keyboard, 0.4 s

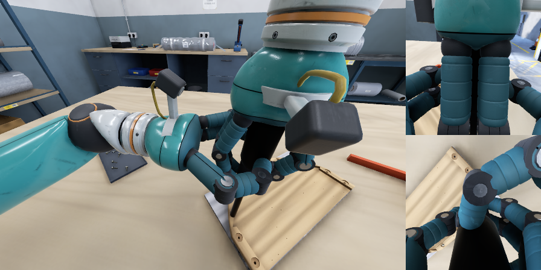R 66 153 120, -5 100 -1, -98 -5 21, 20, tips 0 -18 145, 12 20 146, -12 19 146. L 78 111 119, 98 1 -21, -21 0 -98, 28, tips 0 25 129, 12 -20 130, -12 -20 130. Base. Head 12 36. Camera 298, 0 59 81, 100 0 0

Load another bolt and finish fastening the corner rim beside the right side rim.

R> r4 s1 x16 thumb 0 16 -11 index 0 -14 -8 middle 0 -13 -7 L> r3 w1 x15 thumb 0 7 4 index 0 -5 3 middle 0 -5 3
